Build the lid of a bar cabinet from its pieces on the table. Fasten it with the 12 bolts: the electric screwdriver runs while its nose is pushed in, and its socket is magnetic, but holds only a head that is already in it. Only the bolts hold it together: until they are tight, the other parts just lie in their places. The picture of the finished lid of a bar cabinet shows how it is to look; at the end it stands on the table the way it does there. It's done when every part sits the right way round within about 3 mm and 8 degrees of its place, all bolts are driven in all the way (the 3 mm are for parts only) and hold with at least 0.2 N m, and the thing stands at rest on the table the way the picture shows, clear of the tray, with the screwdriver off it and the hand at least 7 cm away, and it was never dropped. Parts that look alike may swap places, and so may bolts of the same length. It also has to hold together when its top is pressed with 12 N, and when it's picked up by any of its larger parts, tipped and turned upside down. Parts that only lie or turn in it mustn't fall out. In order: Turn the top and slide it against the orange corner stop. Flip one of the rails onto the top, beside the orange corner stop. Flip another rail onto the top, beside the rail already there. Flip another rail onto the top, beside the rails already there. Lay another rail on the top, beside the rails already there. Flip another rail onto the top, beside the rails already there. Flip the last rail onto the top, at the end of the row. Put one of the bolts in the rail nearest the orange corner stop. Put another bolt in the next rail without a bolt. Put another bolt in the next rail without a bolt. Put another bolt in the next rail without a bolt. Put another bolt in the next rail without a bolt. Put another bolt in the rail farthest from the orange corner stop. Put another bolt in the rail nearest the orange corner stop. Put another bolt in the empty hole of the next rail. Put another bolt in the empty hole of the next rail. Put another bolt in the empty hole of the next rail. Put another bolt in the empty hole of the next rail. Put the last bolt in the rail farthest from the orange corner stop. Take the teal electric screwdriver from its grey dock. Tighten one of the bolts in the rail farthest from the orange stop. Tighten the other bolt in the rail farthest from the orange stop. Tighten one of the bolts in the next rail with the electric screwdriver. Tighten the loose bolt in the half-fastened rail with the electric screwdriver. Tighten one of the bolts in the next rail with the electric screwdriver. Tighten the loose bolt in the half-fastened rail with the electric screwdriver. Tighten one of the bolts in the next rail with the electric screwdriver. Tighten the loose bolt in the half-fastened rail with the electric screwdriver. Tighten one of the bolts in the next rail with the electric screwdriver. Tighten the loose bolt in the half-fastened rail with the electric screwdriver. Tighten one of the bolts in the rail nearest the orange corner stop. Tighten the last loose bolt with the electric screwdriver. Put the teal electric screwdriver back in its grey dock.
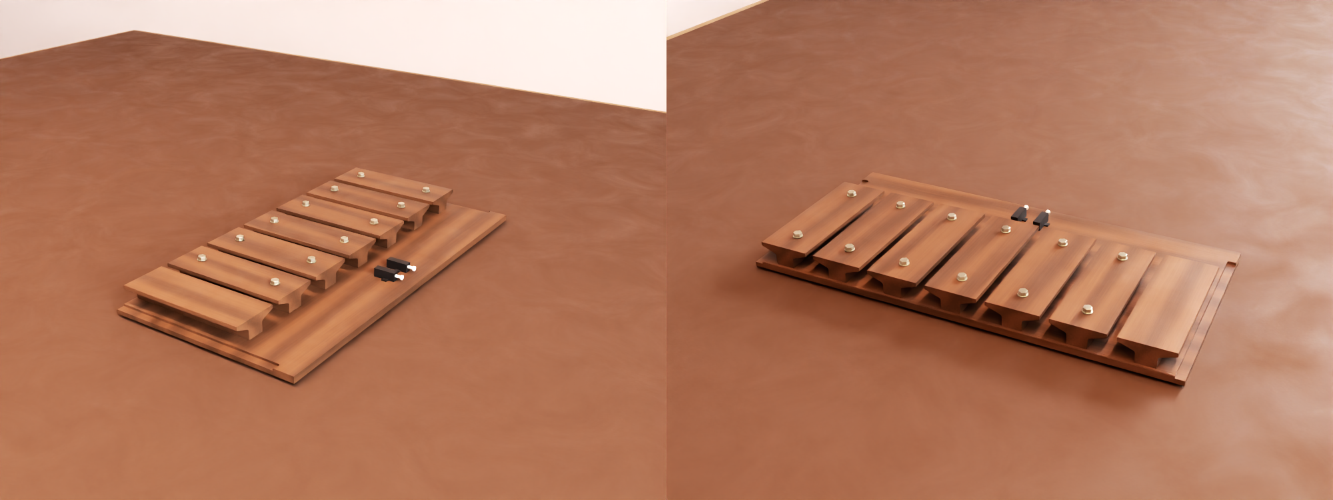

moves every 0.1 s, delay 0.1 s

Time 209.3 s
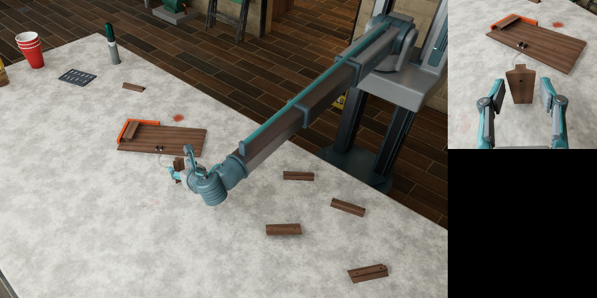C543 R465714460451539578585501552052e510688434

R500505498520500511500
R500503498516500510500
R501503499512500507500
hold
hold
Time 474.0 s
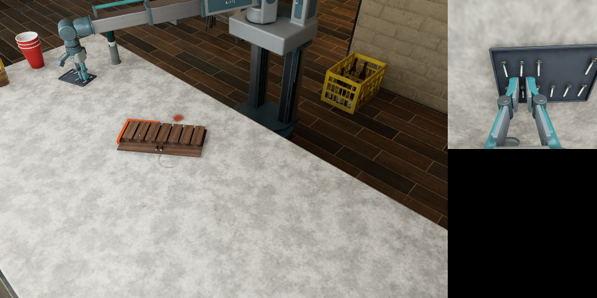C543 R340728623504600504410501543010e361671630

hold
R500500500
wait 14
R500500500500500500490
hold
hold
hold
hold
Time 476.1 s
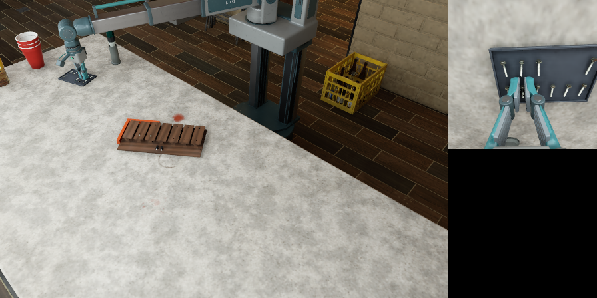C543 R340728623504600504410501543006e361671630

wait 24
R501495498
R504489496499499500500
R514483486495499500500
R525480474490498501500
R536482462486497503500
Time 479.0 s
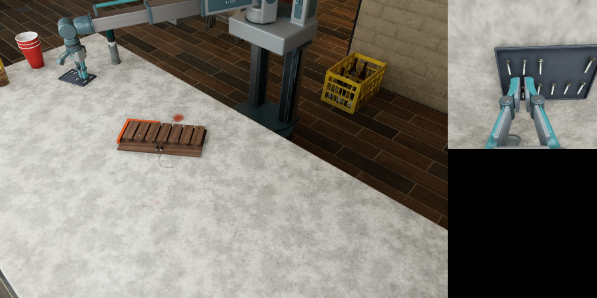C543 R341725622503600503410502543006e363668629

R543485455483497504500
R547489452481497504500
R548492452481497504500
R548493452481497504500
R548494451481496504500
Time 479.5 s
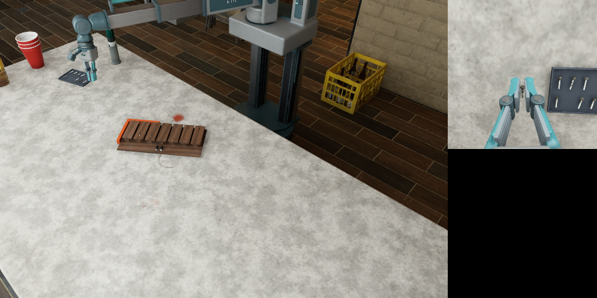C543 R358719604499598480408507538006e382664626

R548493451481496504500
R548492450480496504500
R548492451480497505500
R548493451480497505500
R548495452481497505500
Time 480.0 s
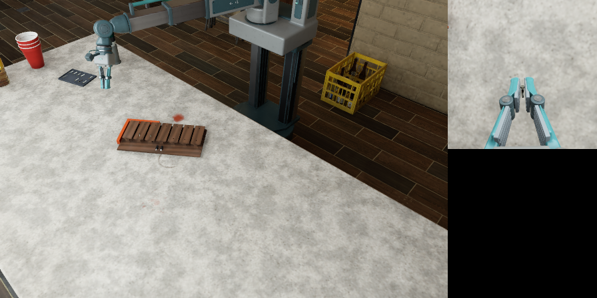C543 R379716583494588454405510531006e404666621

R549497451481497505500
R549497450481498506500
R548496450481498506500
R547496450481498506500
R546498450481497506500
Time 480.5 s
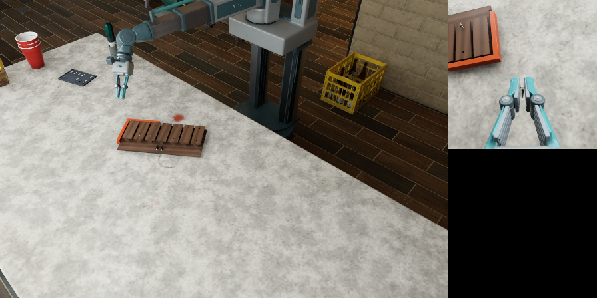C543 R399714563490572431404510525006e425672615

R546499450481498506500
R547498450481498507500
R548498451481498507500
R548499452481498507500
R548500452482498506500
